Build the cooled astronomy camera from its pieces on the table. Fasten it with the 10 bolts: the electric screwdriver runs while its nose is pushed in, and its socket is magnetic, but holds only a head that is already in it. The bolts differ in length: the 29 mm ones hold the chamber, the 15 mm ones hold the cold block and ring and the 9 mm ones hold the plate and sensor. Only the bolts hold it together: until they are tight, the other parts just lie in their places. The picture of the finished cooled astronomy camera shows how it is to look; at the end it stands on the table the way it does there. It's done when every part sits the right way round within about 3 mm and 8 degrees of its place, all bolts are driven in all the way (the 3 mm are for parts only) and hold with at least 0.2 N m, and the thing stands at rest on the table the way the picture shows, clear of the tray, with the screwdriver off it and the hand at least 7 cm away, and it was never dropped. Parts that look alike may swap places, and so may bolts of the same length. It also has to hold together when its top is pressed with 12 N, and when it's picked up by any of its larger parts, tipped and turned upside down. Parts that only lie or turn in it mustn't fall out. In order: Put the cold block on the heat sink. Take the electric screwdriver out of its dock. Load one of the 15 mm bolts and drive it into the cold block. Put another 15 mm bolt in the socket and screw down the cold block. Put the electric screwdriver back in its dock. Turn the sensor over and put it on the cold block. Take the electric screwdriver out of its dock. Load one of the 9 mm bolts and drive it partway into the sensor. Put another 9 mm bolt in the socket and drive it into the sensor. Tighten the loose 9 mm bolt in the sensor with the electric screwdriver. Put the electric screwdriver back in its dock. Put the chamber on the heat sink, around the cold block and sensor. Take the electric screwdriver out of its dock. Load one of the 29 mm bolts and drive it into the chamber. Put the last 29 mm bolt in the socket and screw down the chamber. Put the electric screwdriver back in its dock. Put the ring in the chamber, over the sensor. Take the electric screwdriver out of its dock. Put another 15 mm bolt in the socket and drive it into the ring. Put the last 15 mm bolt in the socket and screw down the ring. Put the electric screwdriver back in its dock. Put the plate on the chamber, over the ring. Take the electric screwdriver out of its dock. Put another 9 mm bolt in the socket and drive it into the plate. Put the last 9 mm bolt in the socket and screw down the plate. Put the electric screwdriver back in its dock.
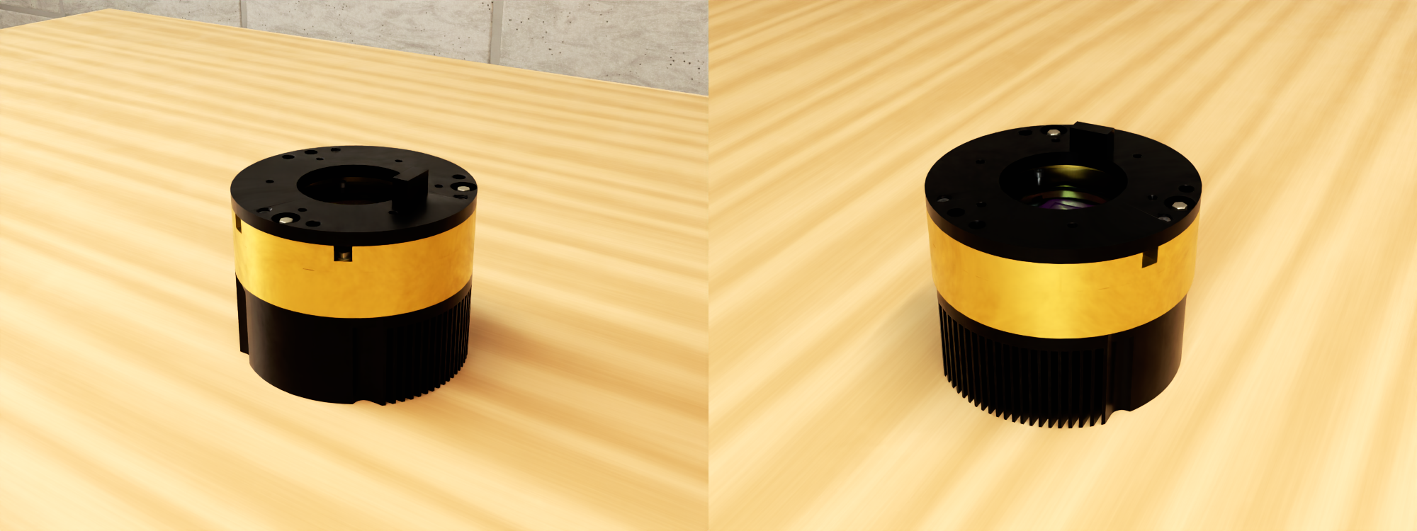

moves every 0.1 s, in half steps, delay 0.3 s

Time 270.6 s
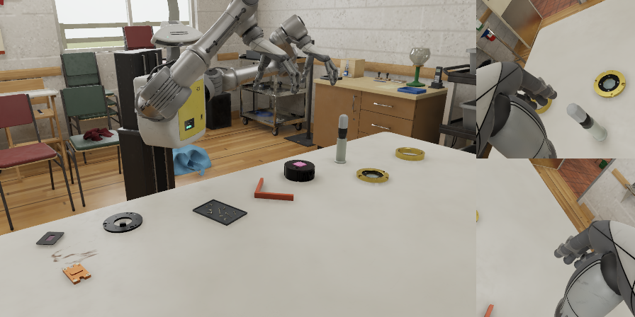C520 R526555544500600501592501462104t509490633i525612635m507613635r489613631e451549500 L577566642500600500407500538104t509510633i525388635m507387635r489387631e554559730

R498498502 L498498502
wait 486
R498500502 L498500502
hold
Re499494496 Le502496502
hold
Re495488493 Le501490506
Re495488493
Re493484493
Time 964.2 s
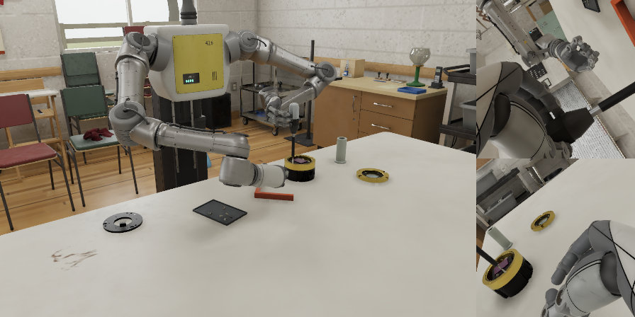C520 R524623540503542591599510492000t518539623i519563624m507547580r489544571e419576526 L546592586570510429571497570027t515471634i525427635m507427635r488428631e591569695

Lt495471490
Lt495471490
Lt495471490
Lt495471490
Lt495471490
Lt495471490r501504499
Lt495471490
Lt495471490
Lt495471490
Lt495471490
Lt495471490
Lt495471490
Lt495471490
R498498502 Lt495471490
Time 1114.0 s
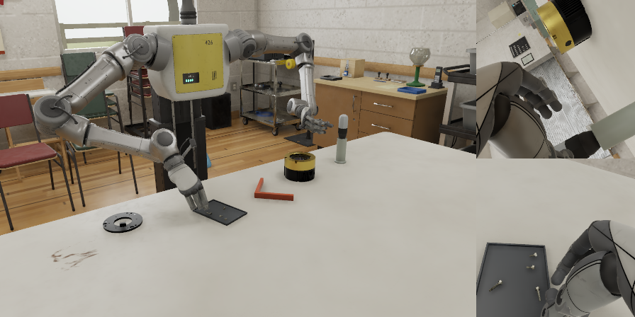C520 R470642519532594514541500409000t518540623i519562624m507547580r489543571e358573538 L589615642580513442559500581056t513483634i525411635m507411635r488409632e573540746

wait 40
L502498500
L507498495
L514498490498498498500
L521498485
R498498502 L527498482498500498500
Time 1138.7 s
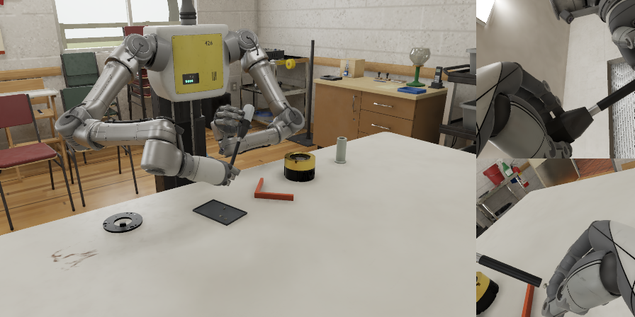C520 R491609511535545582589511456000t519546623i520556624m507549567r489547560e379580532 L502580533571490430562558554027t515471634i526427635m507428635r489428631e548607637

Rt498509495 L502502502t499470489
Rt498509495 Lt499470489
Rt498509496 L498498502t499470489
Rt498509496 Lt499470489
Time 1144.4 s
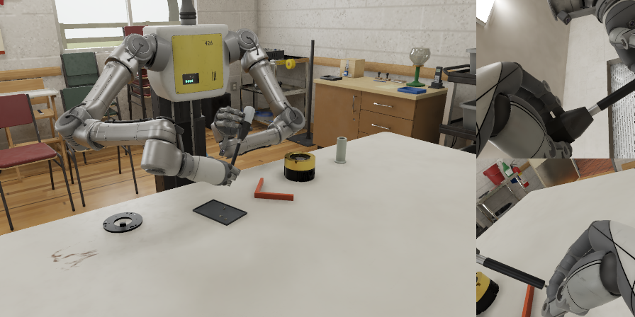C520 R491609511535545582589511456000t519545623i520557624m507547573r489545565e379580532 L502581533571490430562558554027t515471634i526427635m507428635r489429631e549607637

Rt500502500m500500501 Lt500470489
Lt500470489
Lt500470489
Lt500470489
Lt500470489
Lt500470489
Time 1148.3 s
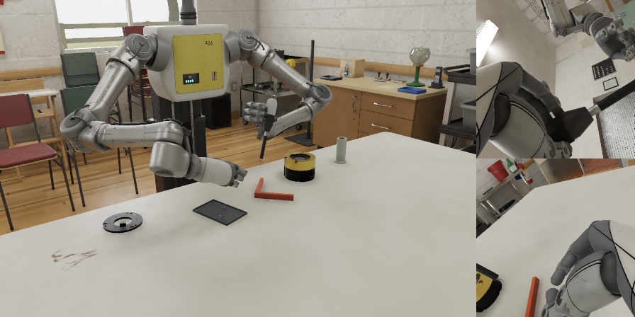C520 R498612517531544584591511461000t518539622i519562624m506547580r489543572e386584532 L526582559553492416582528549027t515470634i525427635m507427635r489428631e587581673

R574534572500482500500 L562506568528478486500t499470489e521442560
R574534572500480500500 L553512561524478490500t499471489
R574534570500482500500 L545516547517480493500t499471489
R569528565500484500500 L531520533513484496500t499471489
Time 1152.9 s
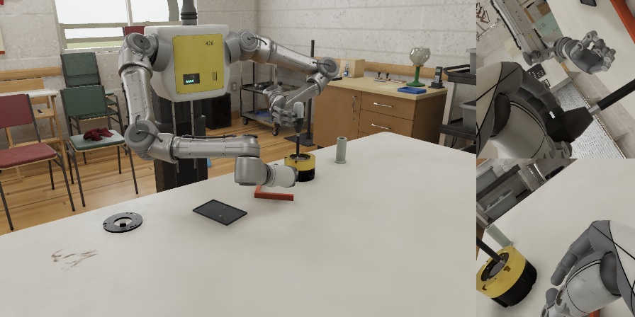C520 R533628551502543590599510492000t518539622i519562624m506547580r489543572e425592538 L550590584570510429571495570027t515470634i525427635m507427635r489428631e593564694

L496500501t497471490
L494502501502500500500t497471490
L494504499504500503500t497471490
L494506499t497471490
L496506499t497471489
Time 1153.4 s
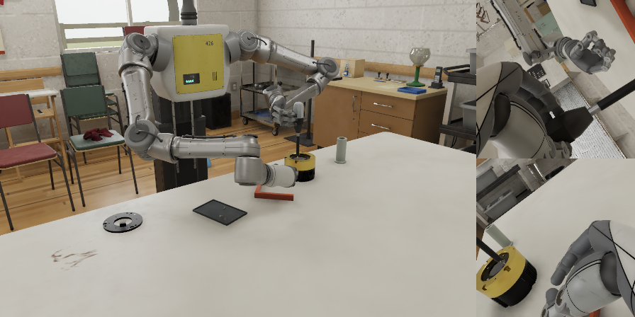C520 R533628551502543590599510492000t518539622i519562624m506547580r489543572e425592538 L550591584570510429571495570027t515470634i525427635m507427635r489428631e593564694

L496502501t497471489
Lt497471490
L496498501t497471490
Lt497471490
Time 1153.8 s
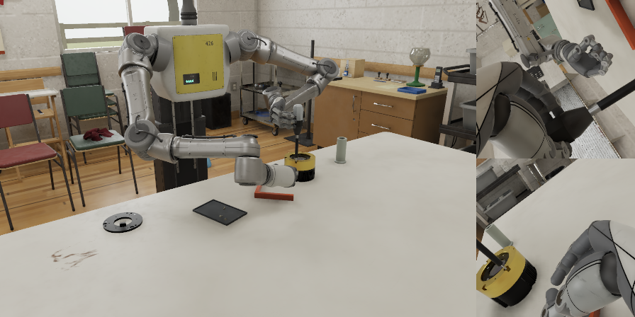C520 R533628551502543590599510492000t518539622i519562624m506547580r489543572e425592538 L549593584570512429571495570027t515470634i525427635m507427635r489428631e593565694

Lt497471490
Lt497471490
Lt497471490
Lt497471490
Lt497471490
Lt497471490
Lt497471490
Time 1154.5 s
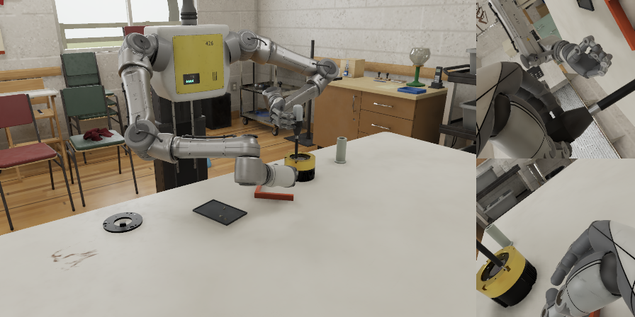C520 R533628551502543590599510492000t518539622i519562624m506547580r489543572e425592538 L549593584570512429571495570027t515470634i525427635m507427635r489428631e593565694

Lt497471490
Lt497471490
Lt497471490
Lt497471490
Lt497471490
Lt497471490
Lt497471490
Lt497471490
Lt497471490
Lt497471490
Lt496471490
Lt496471490
Lt496471490
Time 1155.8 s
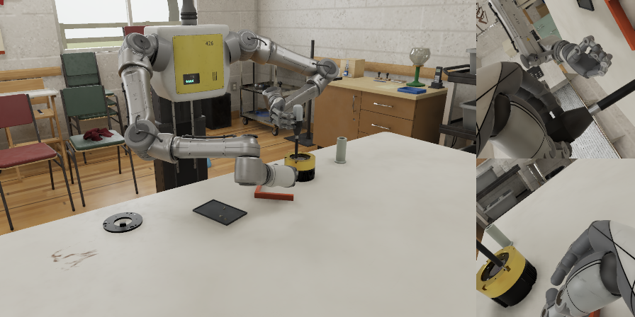C520 R533628551502543590599510492000t518539622i519562624m506547580r489543572e425592538 L549593584570512429571495570027t515470634i525427635m507427635r489428631e593565694

Lt496471490
Lt496471490
Lt496471490
Lt496471490
Lt496471490
Lt496471490
Lt496471490
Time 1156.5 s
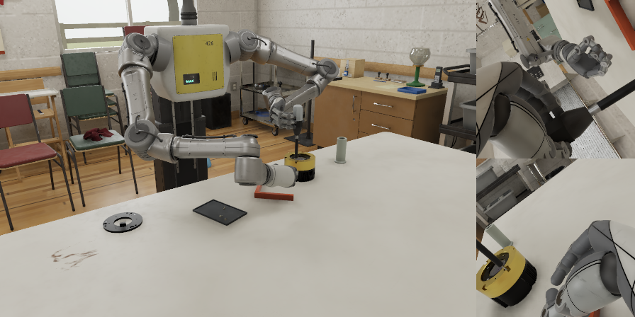C520 R533628551502543590599510492000t518539622i519562624m506547580r489543572e425592538 L549593584570512429571495570027t515470634i525427635m507427635r489428631e593565694

Lt496471490
Lt496471490
Lt496471490
Lt496471490
Lt496471490
Lt496471490
Lt496471490
Lt496471490
Lt496471490
Lt496471490
L500498500t496471490
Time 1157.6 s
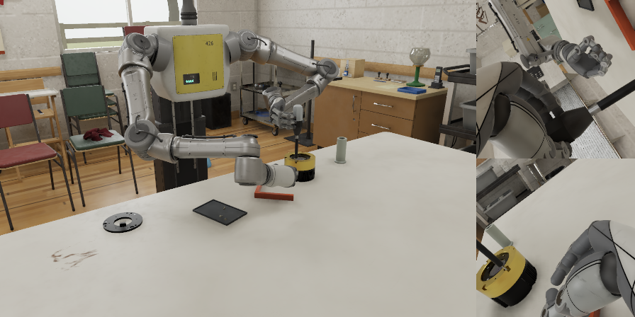C520 R533628551502543590599510492000t518539622i519562624m506547580r489543572e425592538 L549593584570512429571495570027t515470634i525427635m507427635r489428631e593565694

Lt496471490
L500500502t496471490
L498502502t496471490
L498502502t496471490
L498502502t496471490
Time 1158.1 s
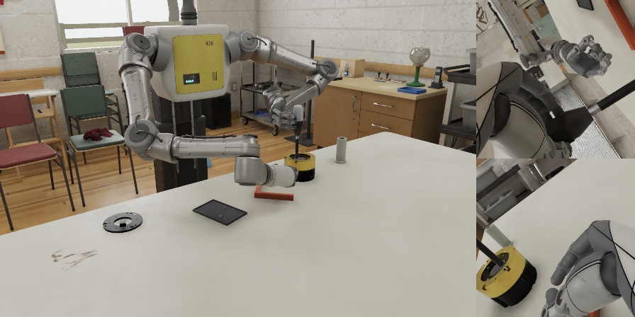C520 R533628551502543590599510492000t518539622i519562624m506547580r489543572e425592538 L549593584570512429572495570027t515470634i525427635m507427635r489428631e593565694

Lt496471490
Lt496471490
Lt496472490
Lt496472490
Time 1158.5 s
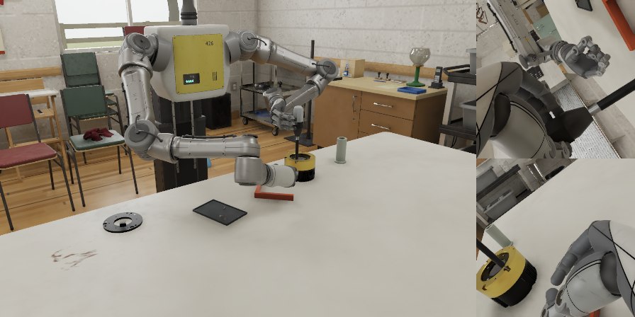C520 R533628551502543590599510492000t518539622i519562624m506547580r489543572e425592538 L549594584570512429572495570027t515470634i525427635m507427635r489428631e593566694

Lt496471490
Lt496472490
Lt496472490
Lt496472490
Lt495472490
Lt495472490
Lt495472490
Lt495472490
Lt495472490
Lt495472490
Lt495472490
Lt495472490
Lt495472490
Lt495472490
Lt495472490
Lt495472490
Lt495472490
Lt495472490
Lt495472490
Lt495472490
Lt495472490
Lt495472490
Lt495472490
Lt495472490
Lt495472490
Lt495472490
Lt495472490
Lt495472490
Lt495472490
Lt495472490
Lt495472490
Lt495472490
Lt495472490
Lt495472490
Lt495472490
Lt495472490
L496502499t495472490
L496506499t494472490
L498506502t494472490
L498504502t494472490
Lt494472490
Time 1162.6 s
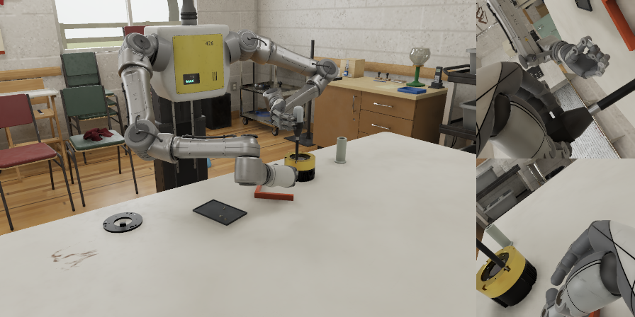C520 R533628551502543590599510492000t518539622i519562624m506547580r489543572e425592538 L549595584570512429571495570027t515470634i525427635m507427635r489428631e592566694

L496500501t494472490
Lt494472490
Lt494472490
Lt494472490
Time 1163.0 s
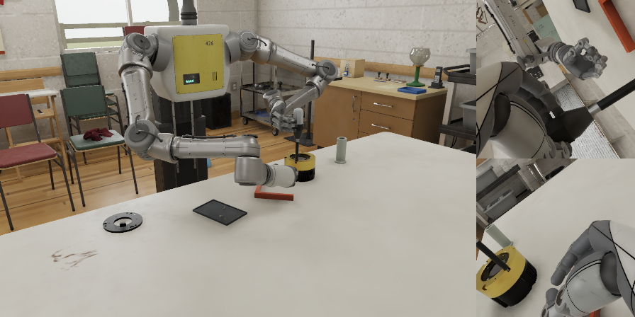C520 R533628551502543590599510492000t518539622i519562624m506547580r489543572e425592538 L549596584570512429571495570027t515470634i525427635m507427635r489428631e592567695

Lt494472490
Lt494472490
Lt494472490
L498500502t494472490
Lt494472490
Lt494472490
L498500500t494472490
Lt494472490
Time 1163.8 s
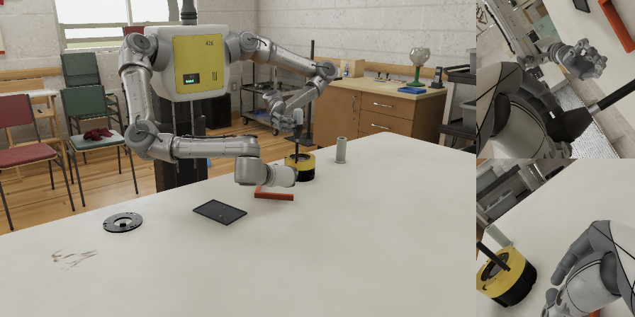C520 R533628551502543590599510492000t518539622i519562624m506547580r489543572e425592538 L549596584570512429572495570027t515470634i525427635m507427635r489428631e592567695

Lt494472490
Lt494472490
Lt494472490
Lt494472490
Lt494472490
Lt494472490
Lt494472490
L498502502t494472490
Lt494472490
Lt494472490
Lt494472490
Lt494472490
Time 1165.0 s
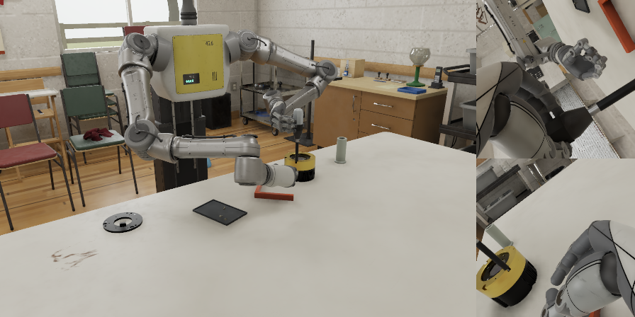C520 R533628551502543590599510492000t518539622i519562624m506547580r489543572e425592538 L549596584570512429571495570027t515471634i525427635m507428635r489428631e592567695

Lt494472490
L498502500t493472490
Lt493472490
Lt493472490
Lt493472490
L496502501t493472490
Lt493472490
Lt493472490
L498502500t493472490
Lt493472490
Lt493472490
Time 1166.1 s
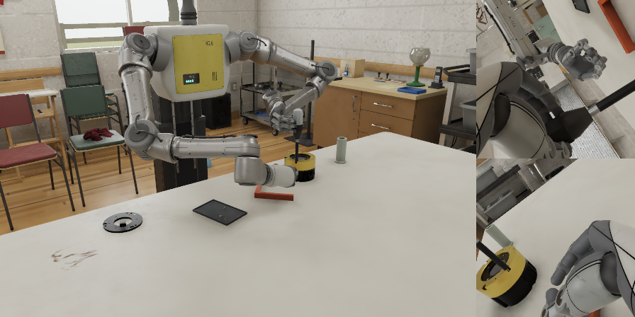C520 R533628551502543590599510492000t518539622i519562624m506547580r489543572e425592538 L549597584570512429571495570027t515471634i525427635m506428635r489428631e592567695

Lt493472490
L498504502t493472490
Lt493472490
Lt493472490
Lt493472490m500507498
Lt493472490
Lt493472490
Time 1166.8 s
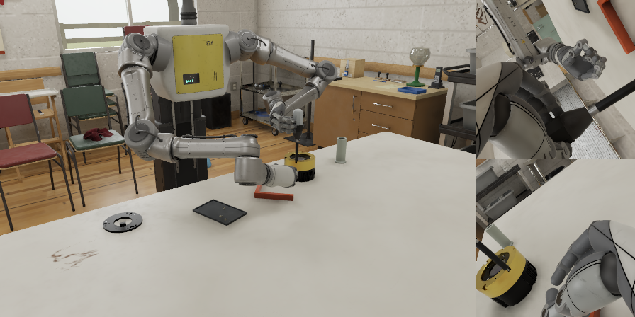C520 R533628551502543590599510492000t518539622i519562624m506547580r489543572e425592538 L549597584570511429571495570027t515471634i525427635m506428635r489428631e592568694

Lt493472490
Lt493472490
Lt493472490
Lt493472490
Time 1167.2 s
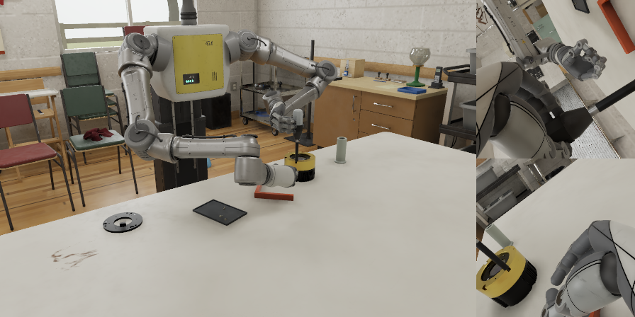C520 R533628551502543590599510492000t518539622i519562624m506547580r489543572e425592538 L549597584570512429571495570027t515471634i525427635m507427635r489428631e592568694

Lt493472490
Lt493472490
Lt493472490
Lt492472490
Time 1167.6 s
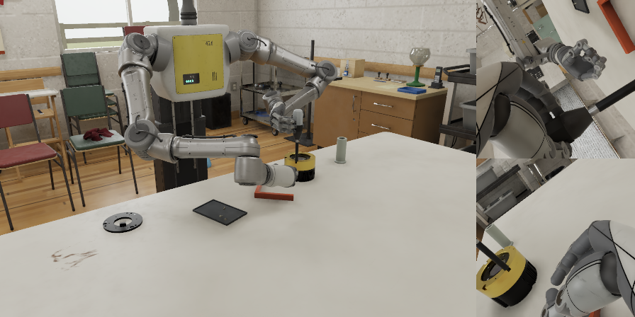C520 R533628551502543590599510492000t518539622i519562624m506547580r489543572e425592538 L549597584570512429571495570027t515471634i525427635m507427635r489428631e592568695

Lt492472490
L498504502t492472490
Lt492472490
Lt492472490
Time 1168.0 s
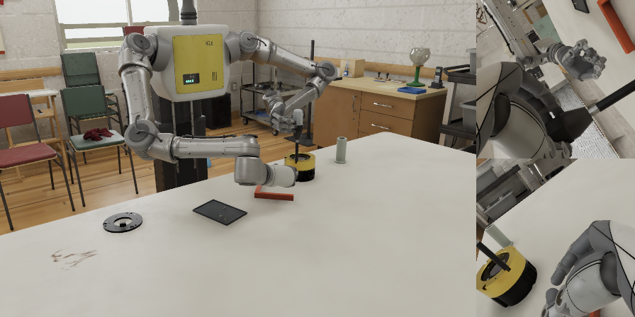C520 R533628551502543590599510492000t518539622i519562624m506547580r489543572e425592538 L549597584570512429571495570027t515471634i525427635m507427635r489428631e592568695

L500504500t492472490
Lt492472490
Lt492472490
R498498502 Lt492472490m500508497
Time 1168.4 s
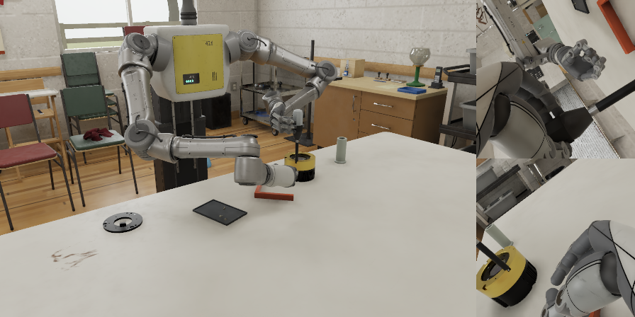C520 R533628551502543590599510492000t518539622i519562624m506547580r489543572e425592538 L549597584570511429571495570027t515471634i525427635m507427635r489428631e592568695

Lt492472490
L498502502t492472490
Lt492472490
Lt492472490
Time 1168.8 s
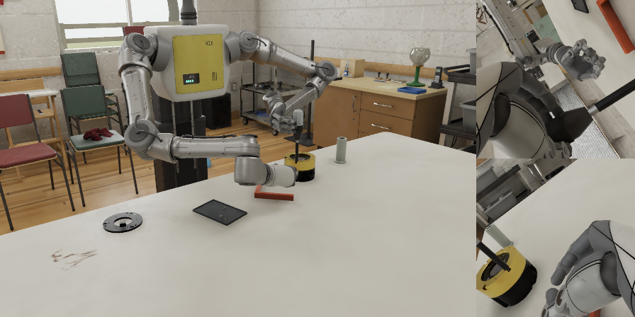C520 R533628551502543590599510492000t518539622i519562624m506547580r489543572e425592538 L549597584570511429571495570027t515471634i525427635m507428635r489428631e592568695

Lt492472490
Lt492472490
Lt492472490
Lt492472490
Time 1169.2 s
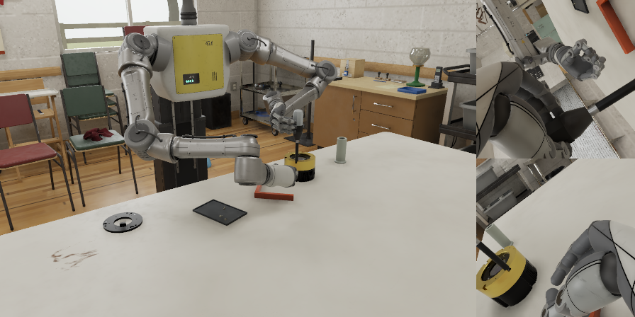C520 R533628551502543590599510492000t518539622i519562624m506547580r489543572e425592538 L549597584570512429571495570027t515471634i525427635m507428635r489428631e592568695

Lt492472490
Lt492472490
Lt492472490
Lt492472490
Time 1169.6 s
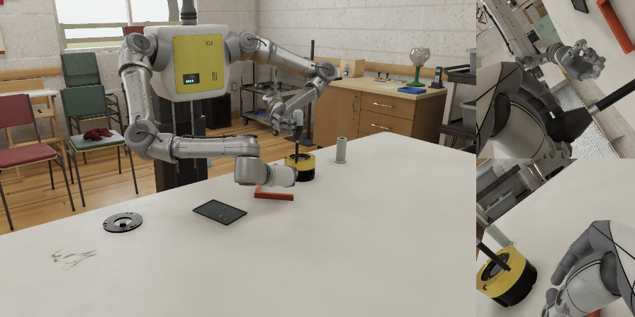C520 R533628551502543590599510492000t518539622i519562624m506547580r489543572e425592538 L549597584570512429571495570027t515471634i525427635m507428635r489428631e592568695

Lt492472490
Lt492472490
Lt492472490
Lt492472490
Lt492472490
Lt492472490r500505499
Lt492472490
Lt492472490
Lt492472490
Lt492472490
Lt492472490
Lt492472490
Lt492472490
Lt492472490
Lt492472490
Lt492472490
Lt492472490
Lt492472490
Lt492472490
Lt492472490
L498504502t492472490
Lt492472490
Lt492472490
L498504500t492472490
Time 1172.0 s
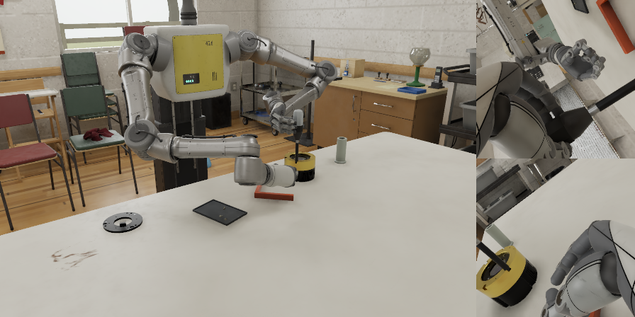C520 R533628551502543590599510492000t518539622i519562624m506547580r489543572e425592538 L549597584570511429571495570027t515471634i525427635m507428635r488429631e592568695

Lt492472490
Lt492472490
L498504502t492472490
L498506502t492472490
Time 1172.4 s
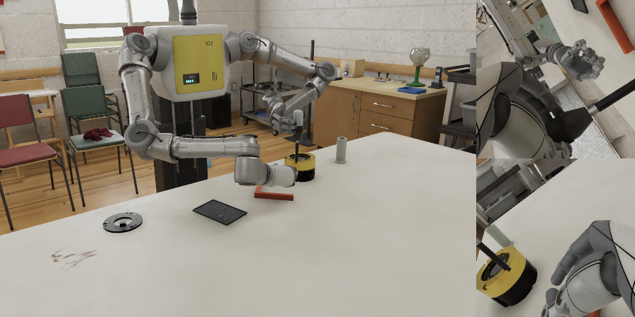C520 R533628551502543590599510492000t518539622i519562624m506547580r489543572e425592538 L549598584570511429571495570027t515471634i525427635m507428635r488429631e592568695

Lt492472490m500507498
Lt492472490
Lt492472490
Lt492472490
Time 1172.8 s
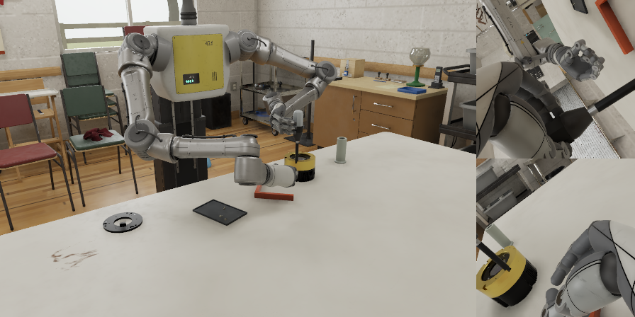C520 R533628551502543590599510492000t518539622i519562624m506547580r489543572e425592538 L549598584570511429571495570027t515471634i525427635m507428635r488429631e592568695

Lt492472490
L498506502t492472490
Lt492472490
Lt492472490
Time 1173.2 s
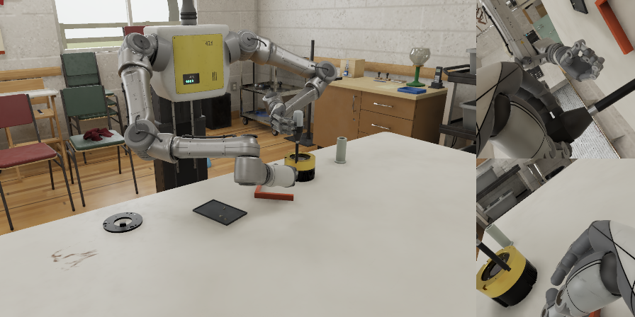C520 R533628551502543590599510492000t518539622i519562624m506547580r489543572e425592538 L549598584570511429571495570027t515471634i525427635m507428635r488429631e592568695

Lt492472490
Lt492472490
Lt492472490e440588572
Lt492472490
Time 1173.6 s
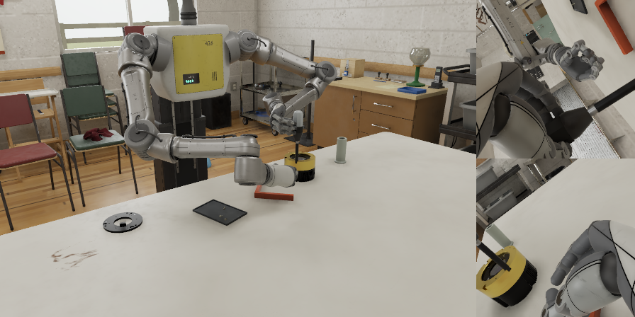C520 R533628551502543590599510492000t518539622i519562624m506547580r489543572e425592538 L549598584570511429571495570027t515471634i525427635m507428635r488429631e592568695

Lt492472490i499514496r500506498
L498504502500500500500t492472490
Lt492472490
Lt492472490r500505499
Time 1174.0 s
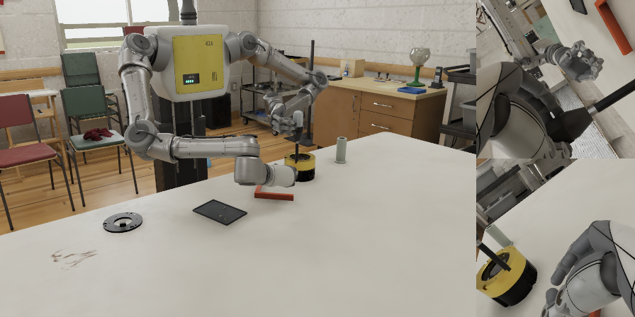C520 R533628551503543590599510492000t518539622i519562624m506547580r489543572e425592538 L549598584570512429572495570027t515471634i525427635m507428635r488429631e584579704

L498504502t492471490
Lt492471490
Lt492472490
Lt492472490
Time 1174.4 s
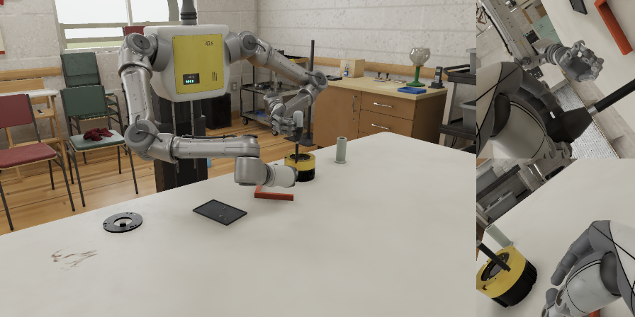C520 R533628551502543590599510492000t518539622i519562624m506547580r489543572e425592538 L549599584570512429571495570027t515471634i525427635m507428635r488429631e584579704

Lt492473491i499516495m499509496r501508497
Lt492473490r501507498
Lt492472490
Lt492471490m500507498r500505499e470536524
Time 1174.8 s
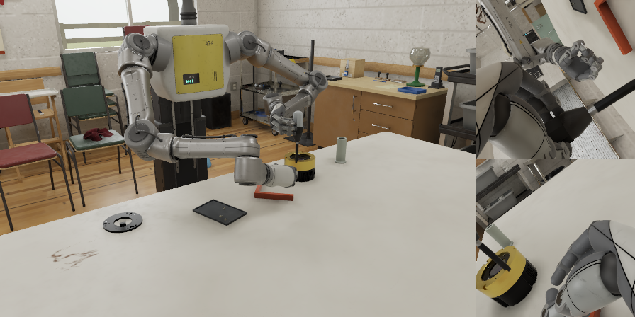C520 R533628551502543590599510492000t518539622i519562624m506547580r489543572e425592538 L549599584570512430571495570028t515471634i525427635m507427635r488428632e584580704

Lt492471490i498514496
L497502504t492471490
L498500502t492471490
L500496500t492471490
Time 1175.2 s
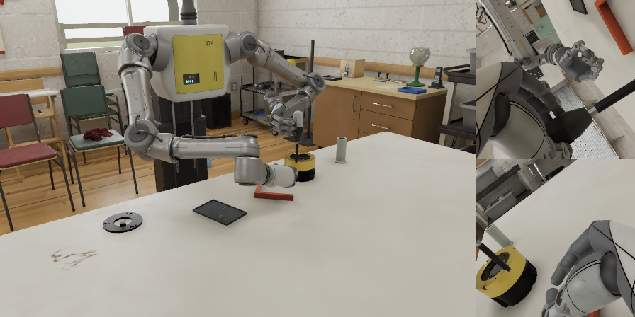C520 R533628551502543590599510492000t518539622i519562624m506547580r489543572e425593538 L549599584570512429571495570028t515471634i526427635m507428635r488429632e580584707

L500492500t492471490
L498486502t492471490
L498480502t492471490r500506498
L498474502t492471490
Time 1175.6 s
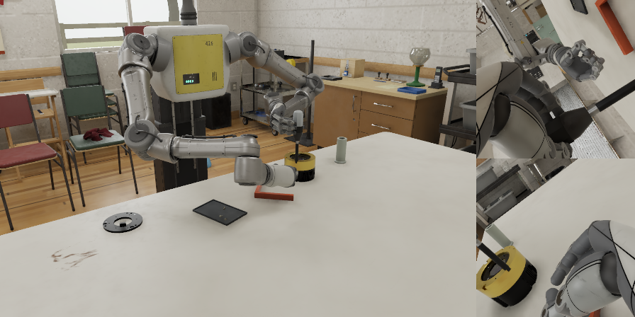C520 R533628551502543590599510492000t518539622i519562624m506547580r489543572e425593538 L549598584570512429571495570028t515471634i525427635m507428635r488429632e581583707

L496474501t492471490
L496480501t492471490
L498486500t492471490
L498492500t492471490
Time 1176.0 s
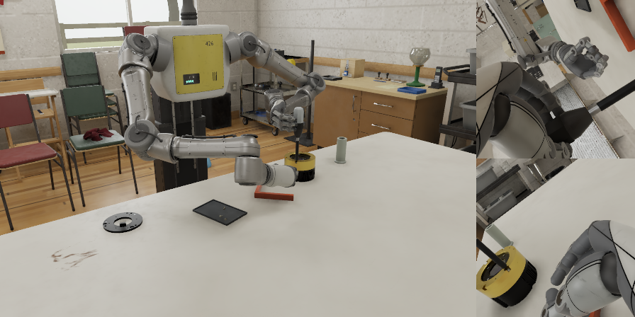C520 R533628551502543590599510492000t518539622i519562624m506547580r489543572e425593538 L550594584570512429571495570028t515471634i526427635m507428635r488429631e582582707

Lt492471490
Lt492471490
Lt492471490
Lt492471490
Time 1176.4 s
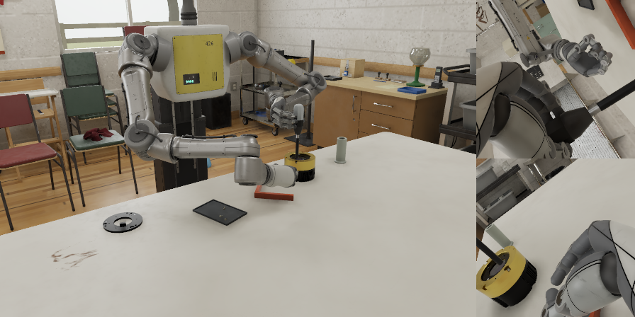C520 R533628551502543590599510492000t518539622i519562624m506547580r489543572e425593538 L549592584570512429571495570028t515471634i526427635m507428635r488429631e583581706

Lt492471490
Lt492471490
Lt492471490
Lt492471490
Lt492471490
Lt492471490
Lt492471490
Lt492471490
Lt492471490
Lt492471490
Lt492471490
Lt492471490
Lt492471490
Lt492471490
Lt492471490
Lt492471490
Lt492471490
Lt492471490
Lt492471490
Lt492471490r501506498
Lt492471490
Lt492471490
Lt492471490r500505498
Lt492471490
R496498499 L498496502t493471490
R486500496494500501500e491490493 L499488496t493471490
R476502488486502502500 L500480488t493471490r500505499
R457504479473502502500 L500466476t493471490
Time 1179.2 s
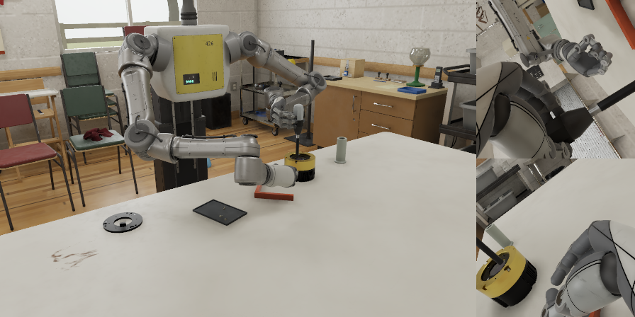C520 R533628551502543590599510492000t518539622i519562624m506547580r489543572e425593538 L549592584570512429571495570028t515471634i526427635m507428635r489429631e583581706

R438508470461502502500 L501454468t493471490
R423510462453500501500 L502446464t493471490
R415514461449498502500 L501446466500500498500t493471490
R413518460447496502500 L500458474t493471490
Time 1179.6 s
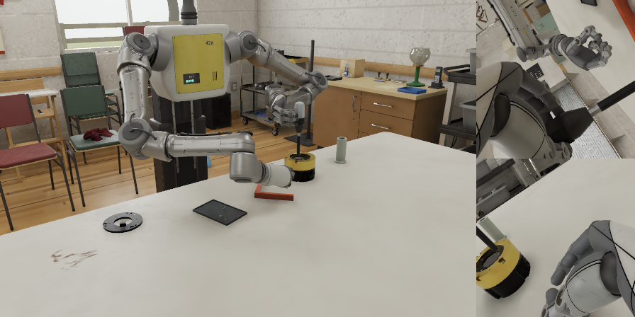C520 R527630547503556583599510490000t518539622i519562624m506547580r489543572e415590534 L550588580570512429571495570028t515471634i526427635m507428635r489428631e585579700

R415520463447494500500 L499470482t493471490
R412522464450490498500 L497484491t493471490
R408522466452488497500 L498492500t493471490
R416520467456488497500 Lt493471490
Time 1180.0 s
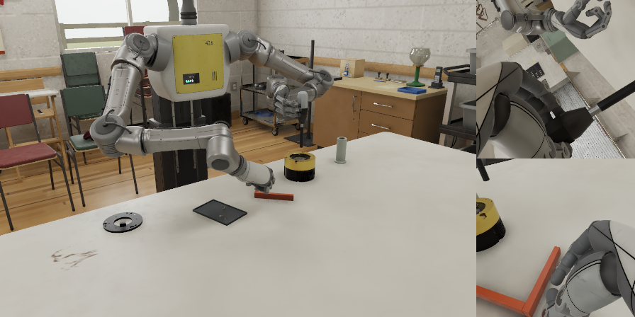C520 R509635537501583556599507488000t518539622i519562624m506547580r489543572e395585531 L551578573570512430571494570028t515471634i526427635m507428635r489428631e589576691

R428516471464488496500 Lt493471490
R446514480474490498500 Lt493471490
R463510488482492499500 Lt493471490
R481504495 Lt493471490
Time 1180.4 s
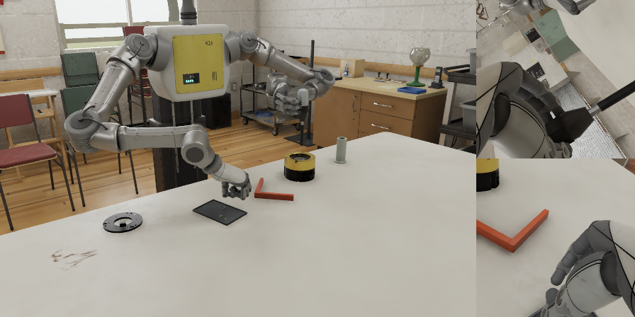C520 R493639529500596529600502493000t518539622i519562624m506547580r489543572e382582533 L551577573570512429571494570028t515471634i526427635m507428635r489428631e589576690

R492500499498498500500 Lt493471490
Lt493471490
Lt493471490
Lt493471490
